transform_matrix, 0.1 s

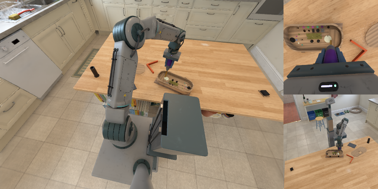R -172 -532 155, 0 0 -100, 95 -30 0, 34. Base. Head -80 58. Camera -65 82 667, 9 -52 -85, -99 -17 0
matrix: 0.299 0.954 -0.004 -0.172 0.954 -0.299 0.003 -0.532 0.002 -0.005 -1.000 0.155; gripper: 0.034
base: 0.000 0.000 0.000
head: -1.397 1.014

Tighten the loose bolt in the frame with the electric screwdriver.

matrix: 0.301 0.954 -0.005 -0.171 0.954 -0.301 0.002 -0.532 0.001 -0.006 -1.000 0.156; gripper: 0.024
head: -1.395 1.014
